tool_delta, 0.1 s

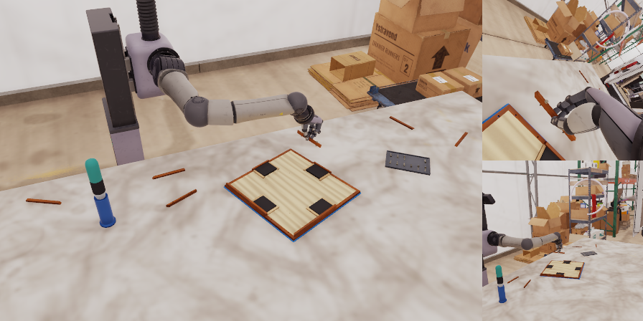R 229 818 1192, 0 100 2, 76 -1 65, 2, tips 13 33 104, 20 47 106, 6 47 105, -8 35 48. Base. Camera 914, 0 61 79, 100 0 0

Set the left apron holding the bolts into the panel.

R500500500500500500498t501508497i499497499m499497498r500499501 B484500500
